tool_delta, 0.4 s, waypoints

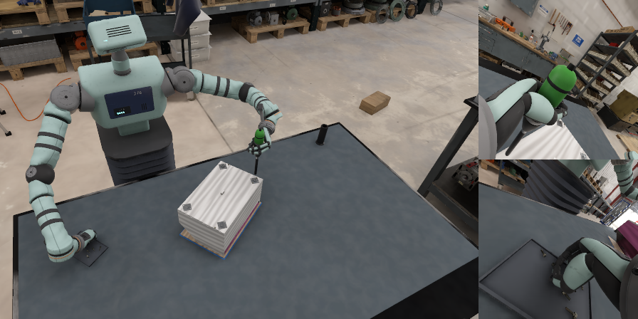R -529 1151 702, -14 97 18, 50 -8 86, 0, tips 15 34 89, 16 45 91, 5 38 53. L 80 787 881, -80 20 -56, -58 -6 81, 0, tips 12 -34 103, 17 -39 104, 4 -37 101. Base. Camera 1151, 4 69 72, 100 -5 0

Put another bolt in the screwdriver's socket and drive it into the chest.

R500500502500500500501t500504498i501496498m500500500 L501503504500499500500t508481492i498520488m500501499 B500500500
